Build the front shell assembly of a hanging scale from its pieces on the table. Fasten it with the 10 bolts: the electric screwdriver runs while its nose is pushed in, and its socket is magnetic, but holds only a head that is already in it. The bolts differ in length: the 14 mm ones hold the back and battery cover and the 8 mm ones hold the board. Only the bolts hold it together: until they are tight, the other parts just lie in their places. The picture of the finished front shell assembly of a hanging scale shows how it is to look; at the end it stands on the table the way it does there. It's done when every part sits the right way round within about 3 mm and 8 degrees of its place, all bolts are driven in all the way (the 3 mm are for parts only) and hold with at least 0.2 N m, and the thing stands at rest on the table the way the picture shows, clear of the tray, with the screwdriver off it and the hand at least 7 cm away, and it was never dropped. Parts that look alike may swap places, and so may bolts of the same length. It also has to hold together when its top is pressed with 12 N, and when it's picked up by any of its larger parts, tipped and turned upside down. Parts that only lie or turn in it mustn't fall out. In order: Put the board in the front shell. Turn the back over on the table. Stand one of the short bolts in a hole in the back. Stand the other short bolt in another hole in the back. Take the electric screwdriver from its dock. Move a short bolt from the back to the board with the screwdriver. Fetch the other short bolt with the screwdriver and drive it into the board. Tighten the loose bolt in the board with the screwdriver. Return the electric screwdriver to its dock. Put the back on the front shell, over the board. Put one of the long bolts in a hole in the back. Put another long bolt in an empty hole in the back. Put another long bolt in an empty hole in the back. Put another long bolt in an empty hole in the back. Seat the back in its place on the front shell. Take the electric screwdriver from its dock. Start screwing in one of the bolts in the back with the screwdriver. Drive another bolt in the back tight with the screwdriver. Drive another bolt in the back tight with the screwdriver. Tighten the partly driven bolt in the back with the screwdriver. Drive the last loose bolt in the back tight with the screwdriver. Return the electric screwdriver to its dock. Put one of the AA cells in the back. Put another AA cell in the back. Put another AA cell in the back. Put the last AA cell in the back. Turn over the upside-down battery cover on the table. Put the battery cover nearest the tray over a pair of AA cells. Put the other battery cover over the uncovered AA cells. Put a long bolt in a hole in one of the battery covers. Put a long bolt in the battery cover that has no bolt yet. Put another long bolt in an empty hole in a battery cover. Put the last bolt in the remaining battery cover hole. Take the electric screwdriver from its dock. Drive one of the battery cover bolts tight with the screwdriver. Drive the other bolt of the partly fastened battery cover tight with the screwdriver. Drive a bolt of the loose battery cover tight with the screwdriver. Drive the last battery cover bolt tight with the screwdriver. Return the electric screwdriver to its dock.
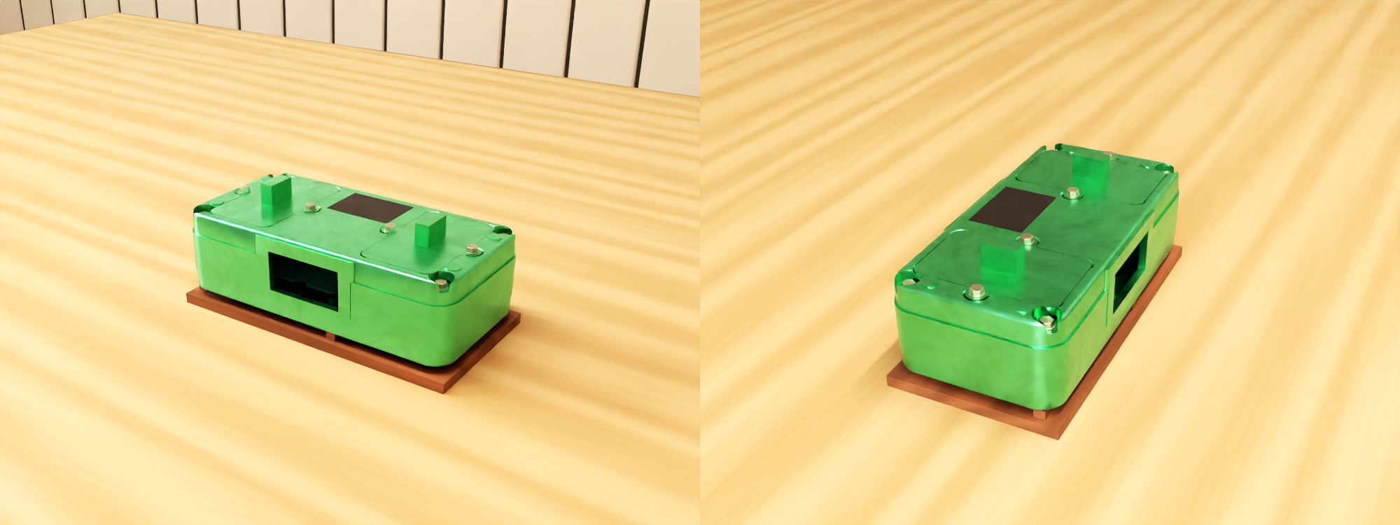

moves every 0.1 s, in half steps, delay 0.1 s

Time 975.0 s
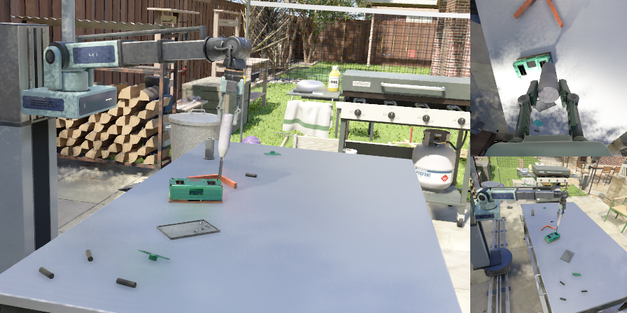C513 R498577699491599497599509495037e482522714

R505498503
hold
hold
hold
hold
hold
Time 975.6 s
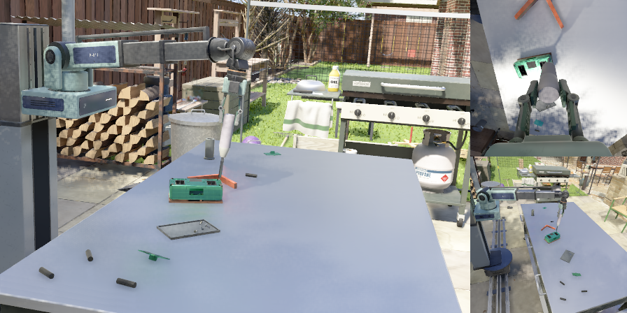C513 R499577700489599496599511495037e484523714

hold
R500498500499500502500
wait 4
R500498500
R498502499
R498508499
R498512499
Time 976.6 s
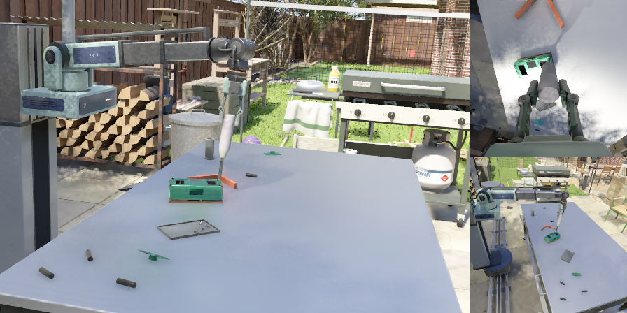C513 R499577700488599496599512495037e485523715

R497512501
R498512499
R498514499
hold
hold
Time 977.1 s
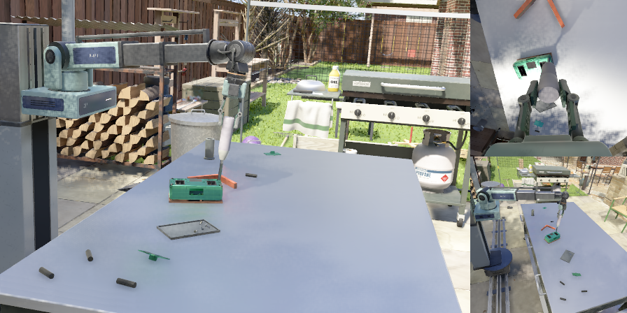C513 R498579700488599496599512495037e485525714

R498506499
hold
R500504500
R500500500
R496498499501500496500
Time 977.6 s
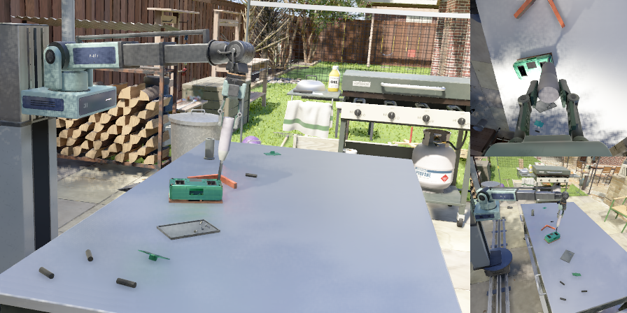C513 R498579700488599496599512495037e484525714

R488498497501500491500
R479498495503500488500
R475500495503500485500
R473500494503500485500
R471500493503500485500
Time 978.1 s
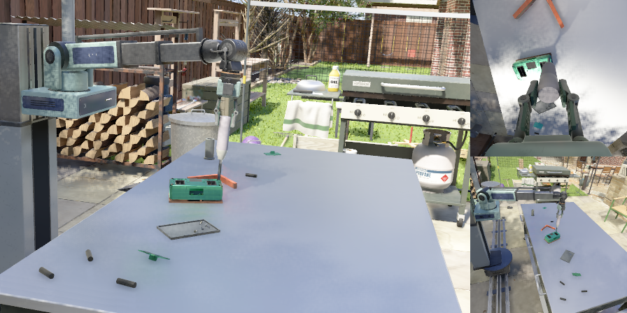C513 R495579699495600498600505495037e479524713

R478500493502500489500
R488500497
hold
hold
hold
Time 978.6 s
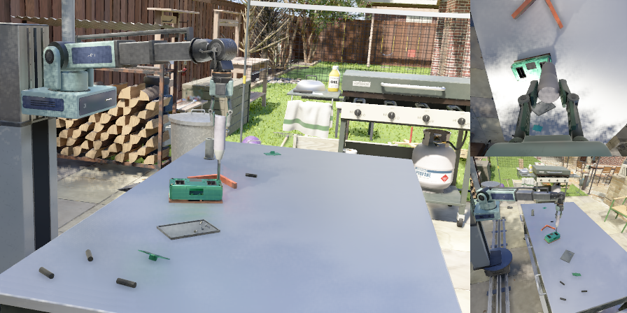C513 R492579698501600499600499496037e471524712

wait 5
R498500499
R496500499
R491500499
R495500497
R502500494
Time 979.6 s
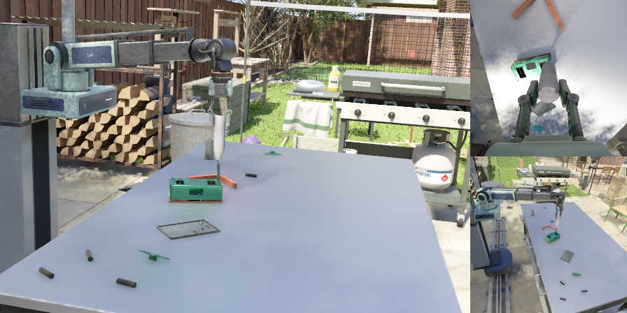C513 R491579698502600499600498496037e470524712

R507500497
R509500501
R506500506
R502500508
R496500507
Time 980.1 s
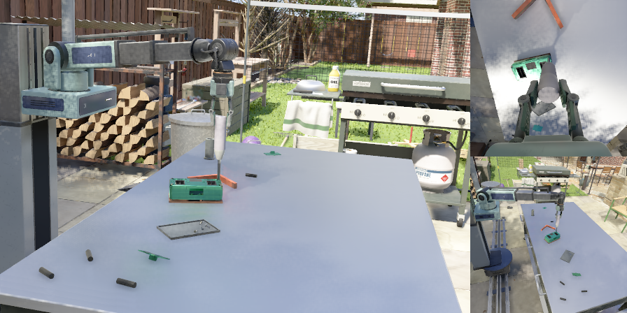C513 R492579698500600499600500495037e472524712

R491500503
R492500497
R494500494
R500500493
R504500493
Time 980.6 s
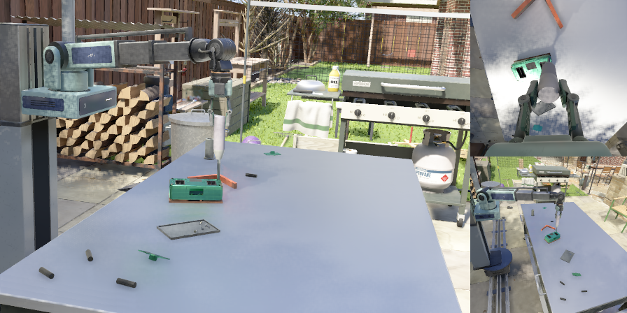C513 R491579698502600499600498495037e470524712

R506500499
R506500502
R501500506
R498500506
R493500503
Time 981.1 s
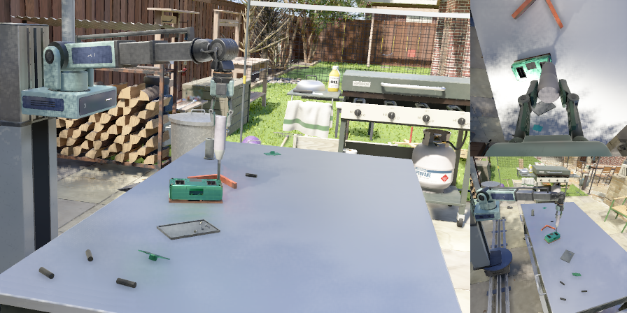C513 R492579698500600499600499495037e472524712

R494500498
R496500495
R499500494
R502500497
R504500498
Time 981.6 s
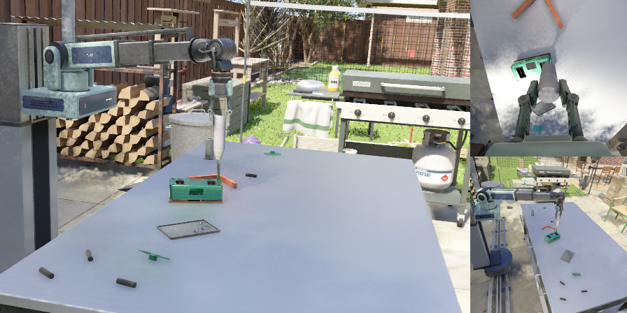C513 R491579698502600500600498495037e471524712

R502500501
R501500503
hold
hold
hold
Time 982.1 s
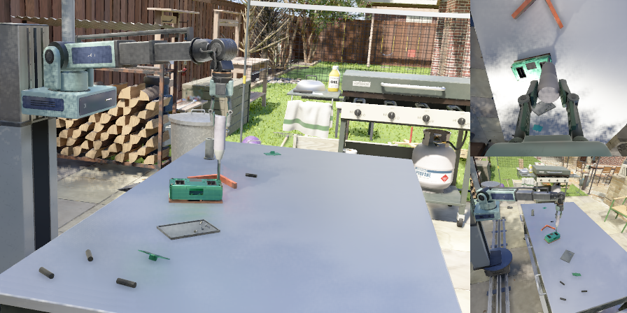C513 R492579698501600499600499495037e471524712

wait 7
R496500502
R493500503
R493500500
R496500495
R504500493
R508500496
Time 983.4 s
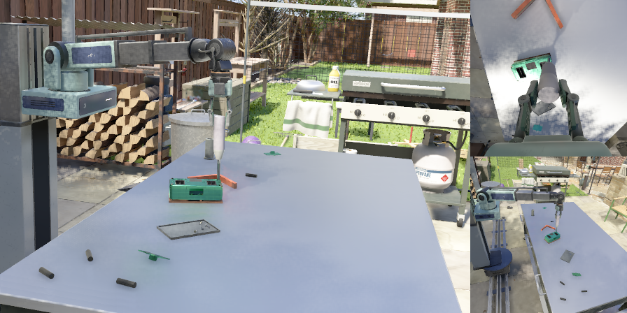C513 R491579698502600499600498495037e470524712

R509500501
R506500506
R500500507
R494500508
R492500502
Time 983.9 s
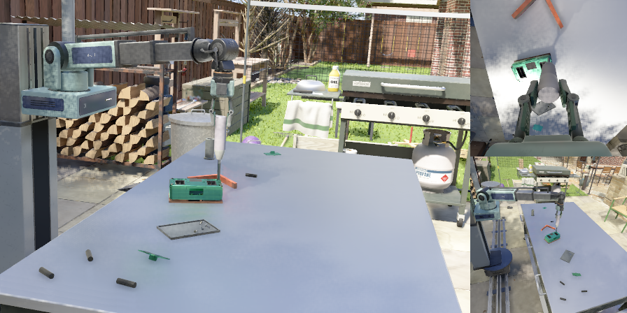C513 R492579698500600499600500495037e472524712

R492500497
R496500492
R500500493
R505500496
R507500500
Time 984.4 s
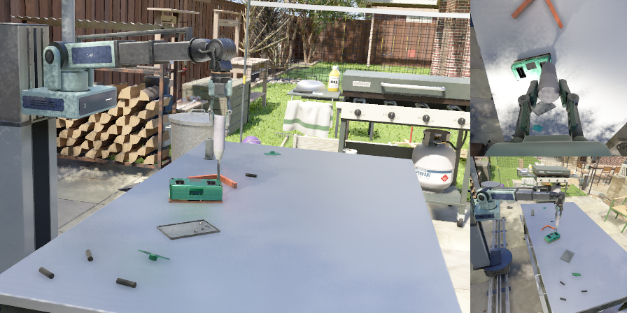C513 R491579698502600499600498495037e470524712

R505500503
R501500506
R497500505
R493500503
hold
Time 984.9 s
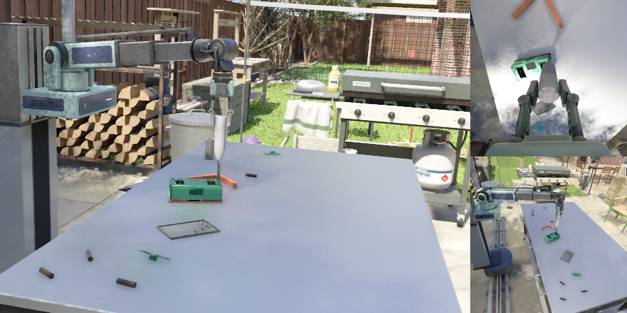C513 R492579698501600499600499495037e472524713

R495500497
R499500494
R503500495
hold
R502500501
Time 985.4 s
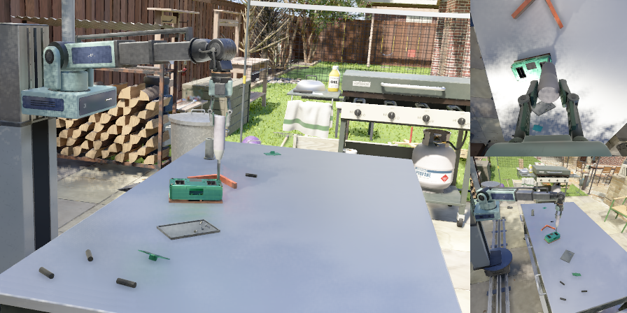C513 R491579698502600499600498495037e471524712

hold
hold
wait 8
R500502500
R500506500
R500508500
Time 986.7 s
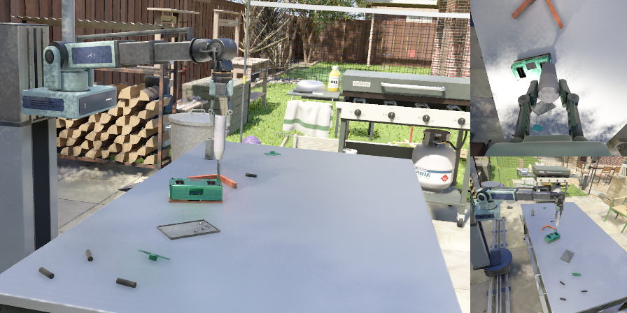C513 R492579698501600499600499495037e471524712

R500510500
R500510500
hold
hold
hold
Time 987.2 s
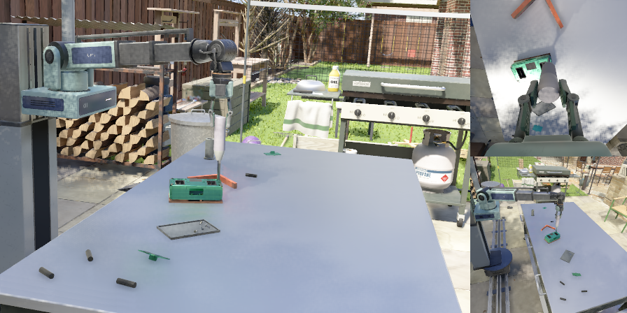C513 R492579698501600499600499495037e471525712

hold
hold
hold
hold
hold
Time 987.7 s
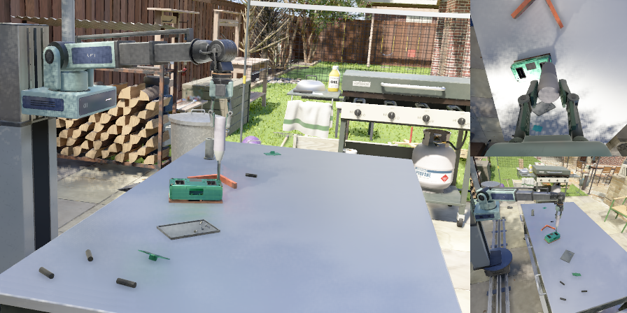C513 R492579698501600499600499496037e471525712

hold
R500502500
R500498500
R500494500
hold
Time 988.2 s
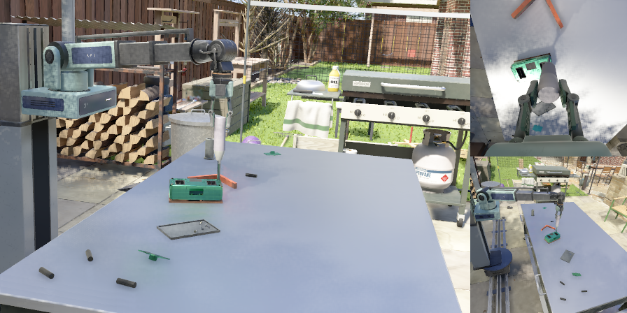C513 R492579698501600499600499496037e471525712

hold
hold
hold
hold
hold
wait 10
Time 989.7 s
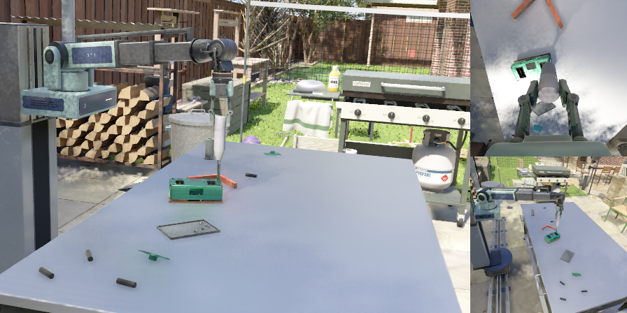C513 R492579698501600499600499495037e471524712

hold
hold
hold
hold
hold
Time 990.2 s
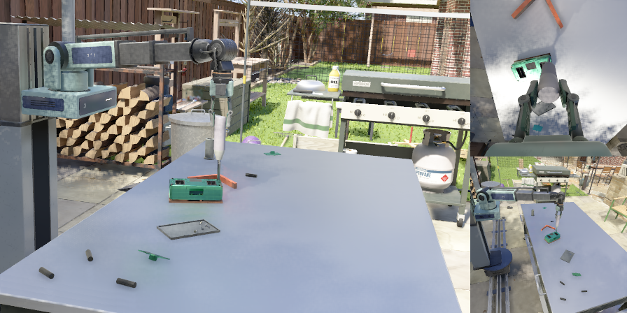C513 R492579698501600499600499495037e471524712

hold
hold
hold
hold
hold
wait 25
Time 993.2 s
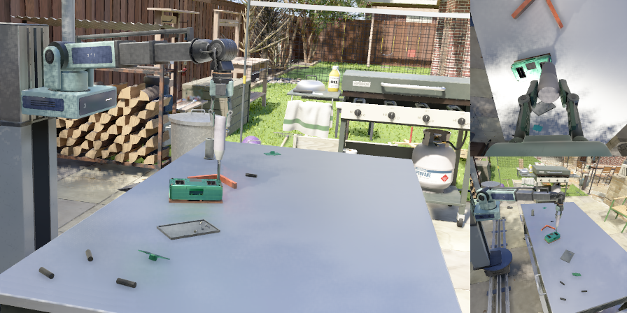C513 R492579698501600499600499495037e471524712

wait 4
R501498503499500502500
R508500510494500506500
R517502518489500512500
R530504527483500518500
R537506535480500523500
R542508538478500526500
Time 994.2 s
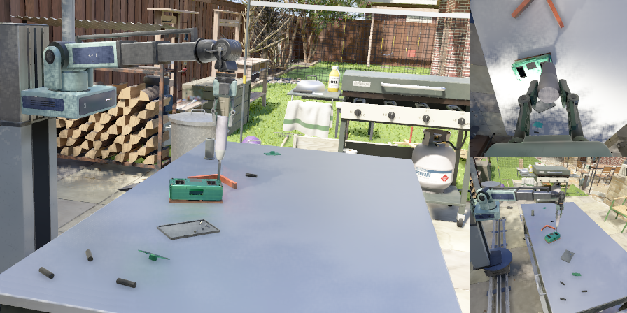C513 R494579701496600494600504495037e476525717

R541512540478500526500
R537514535479500524500
R532514531481500521500
R523510523487500515500
R514506515492500512500
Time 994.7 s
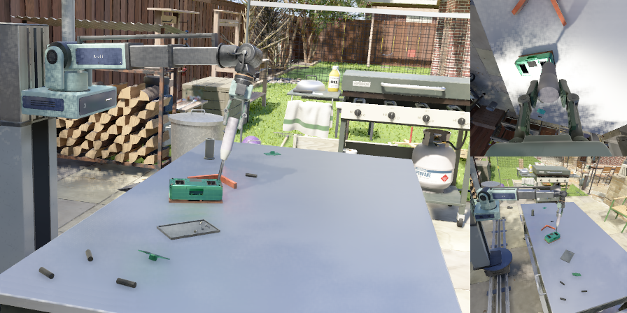C513 R502581709479595478598520494037e492528731

R504502505498500503500
R497496498503500499500
R490492491506500494500
R484488484510500492500
R479484481512500489500
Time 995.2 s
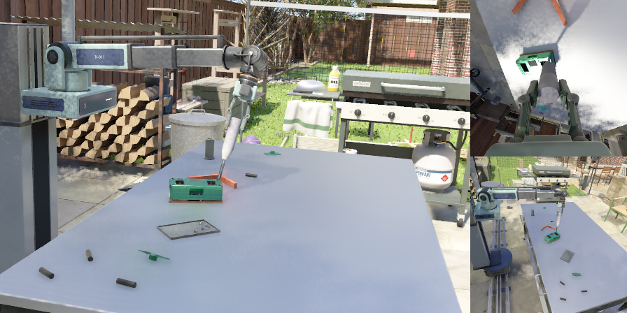C513 R504581710477594475597522493037e495529733

R476480479513500487500
R472476474516500484500
R470476473516500484500
R478484478511500488500
hold
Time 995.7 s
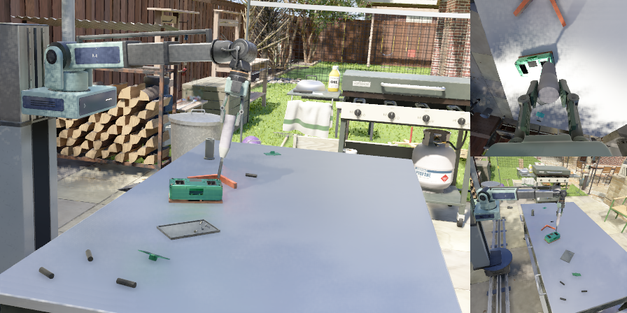C513 R499578705487598486599513495037e485524724

R497496498
hold
hold
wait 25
R500492500
R500486500
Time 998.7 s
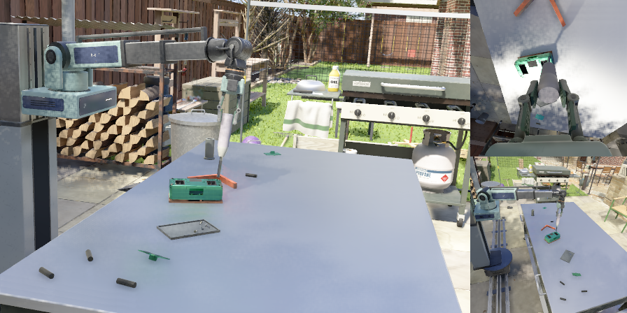C513 R497577704489599488599510495037e482523722

R498474499
R494462498
R485456490501500498500
R470458480502500497500
R450466466503500495500
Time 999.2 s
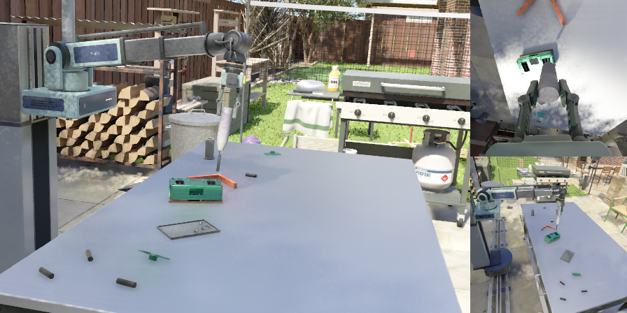C513 R496571703490599488599510496037e481519722

R430472453506502494500
R413478439506502494500
R402484431507502493500
R398488426507500493500
R395492427506500492500
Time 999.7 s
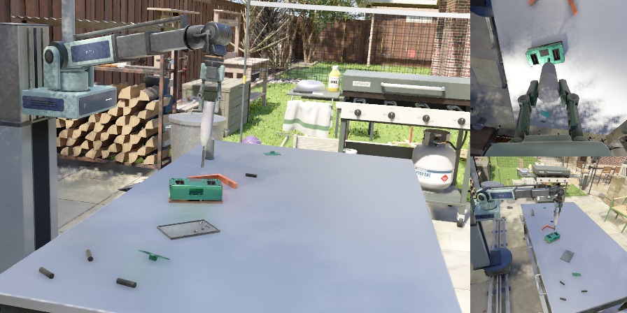C513 R480566691494600493600505495037e466514711

R398496429507500493500
R405500433506500494500
R418508442506500494500
R436516455503500495500
R455524470
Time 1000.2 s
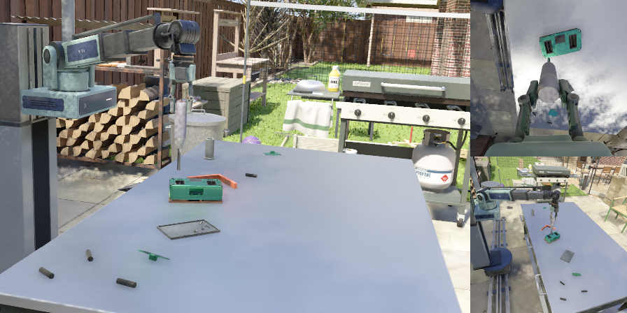C513 R461567677499600498600501495037e446514696

R473530482501500498500
R487530491
R495526497
R500518500
R500510500
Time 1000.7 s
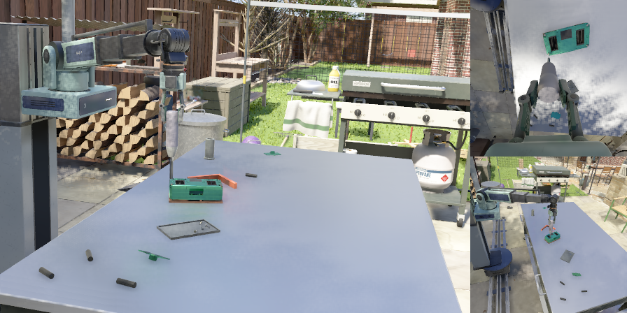C513 R456573673501600499600499495037e439519692

hold
R500500500
hold
hold
R500498500
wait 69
R498498503499500497500
R495500511498500496500
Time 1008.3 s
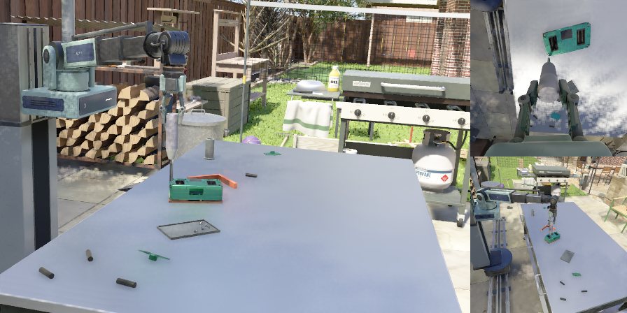C513 R456574673501600499600499495037e439521692

R489502519497500493500
R484502528494500491500
R481504528494500491500
R483502525494500491500
R488502518
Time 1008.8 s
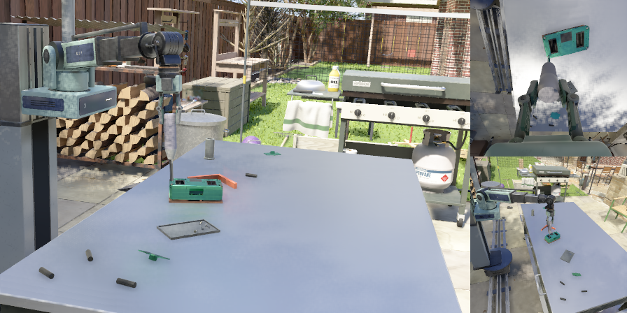C513 R453575678506600495600494495037e435522697

R492500512498500496500
R496500507
R498498503498500499500
hold
hold
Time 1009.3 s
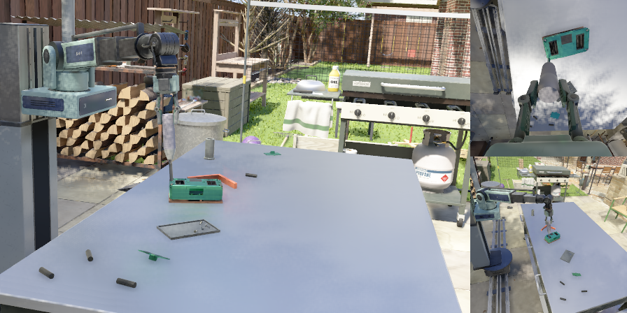C513 R452576680508599494600492495037e431522701

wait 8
R500500500
R500504500
R500508500
R500512500
R500512500
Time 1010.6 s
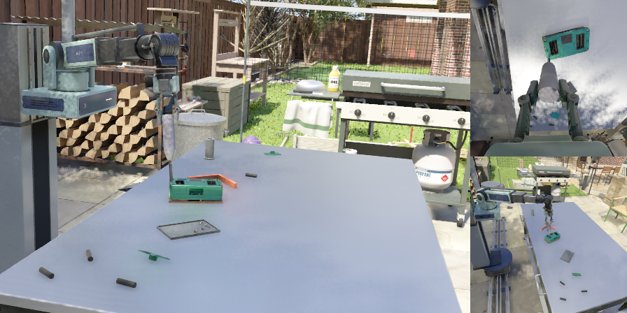C513 R452577680508599494600492495037e431523701

R500510500
R500508500
hold
hold
hold
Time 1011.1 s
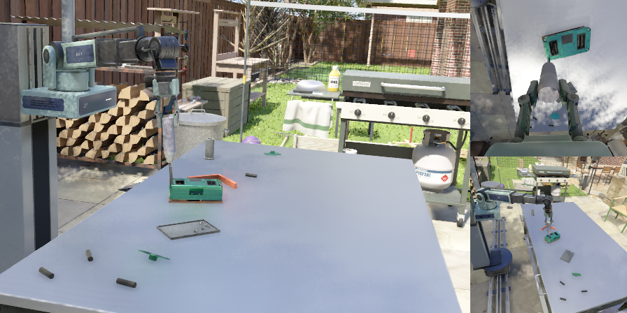C513 R452579680509599493599491495037e431525701

hold
R500500500
R500498500
R504496498502500501500
R509496494504500505500
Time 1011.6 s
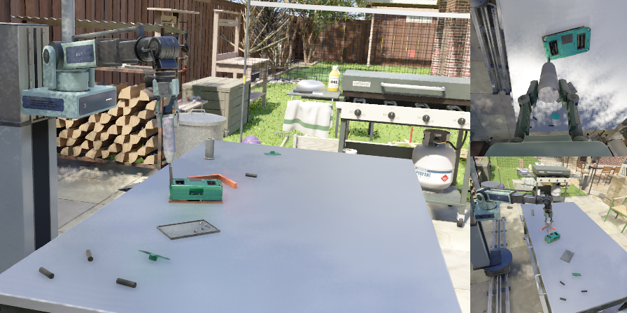C513 R452579680509599493599491495037e431525701

R514496490506500506500
R515496488507500507500
R515496488507500507500
R515496488507500507500
R511496491506500506500
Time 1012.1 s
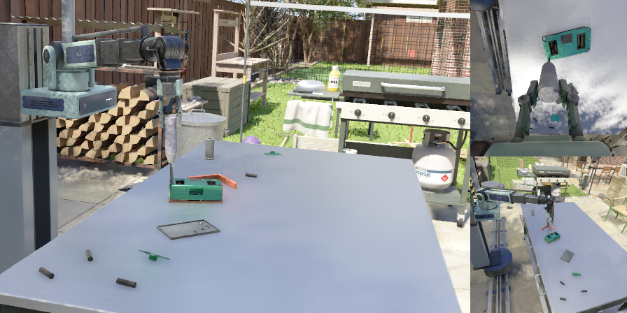C513 R454578678504600497600496495037e436524697

hold
hold
hold
hold
hold
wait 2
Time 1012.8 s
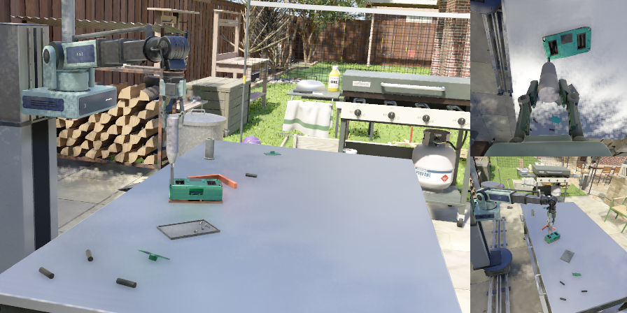C513 R456578676502600499600498495037e439524695

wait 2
R500502500
R500506500
R502510501
hold
R500510500
hold
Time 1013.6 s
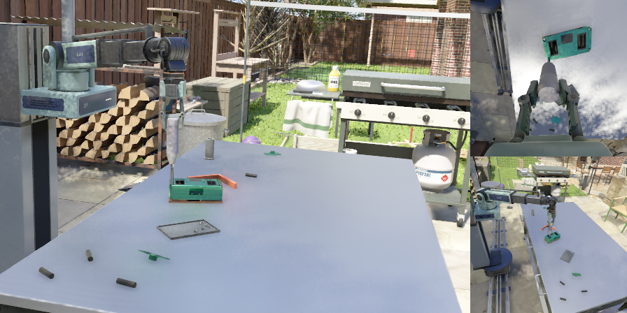C513 R456579677501600499600499495037e439525695

hold
hold
hold
hold
hold
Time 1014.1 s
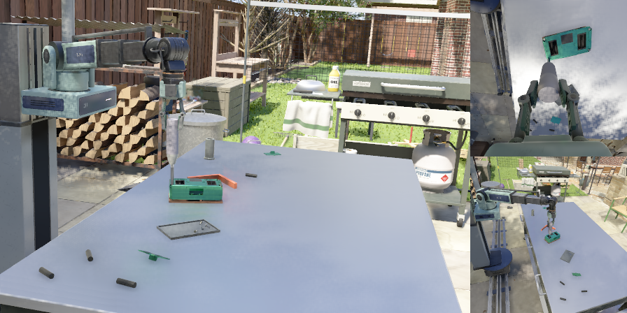C513 R456579677502600499600498495037e439525695

hold
hold
hold
R502502501
R502496501
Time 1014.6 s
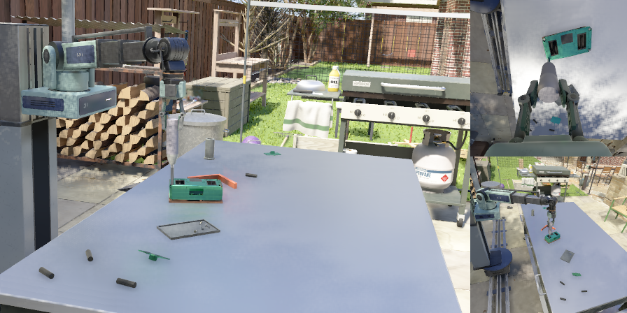C513 R456579677502600499600498495037e439525695

R502494501
R500496500
hold
hold
R500498500
hold
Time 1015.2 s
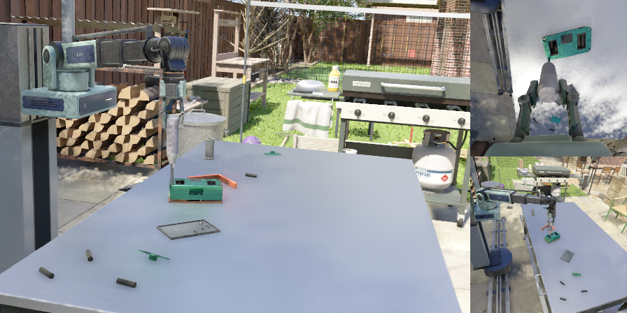C513 R456579676501600499600499495037e439524695

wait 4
R500500500
R500502500
R500504500
R499506502
hold
hold
hold
R500504500
hold
R500506500
hold
